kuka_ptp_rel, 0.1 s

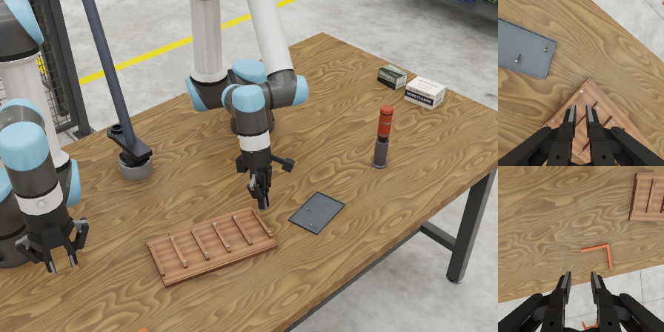R joints -19 -13 108 96 90 -3, 481 -421 301, 1 0 -100, 27 96 0, 30. L joints 22 5 129 152 91 -127, 459 116 117, 29 -9 -95, 48 -85 23, 14. Camera 1312 -627 1140, -60 49 -63, 65 76 -2

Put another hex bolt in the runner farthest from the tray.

L: PTP_REL {A1 -1.36, A2 1.22, A3 2.25, A4 6.83, A5 2.24, A6 -6.08}
